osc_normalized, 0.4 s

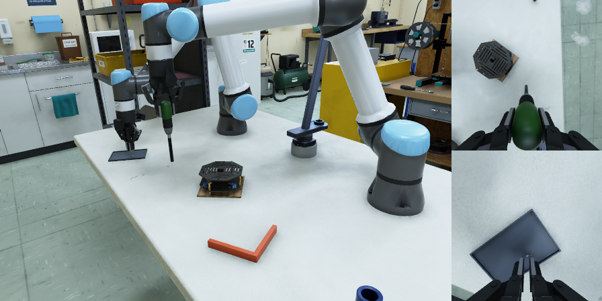R 564 -425 815, 3 0 -100, -45 89 -2, 8. L 530 -81 1032, 1 1 -100, 100 -9 1, 36. Camera 917 860 1295, -50 -78 -38, -83 55 -5

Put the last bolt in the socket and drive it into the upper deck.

[-0.012, 0.010, -0.001, 0.023, -0.016, 0.766, 0.79, 0.000, 0.000, 0.000, 0.000, 0.000, 0.000, 0.38]
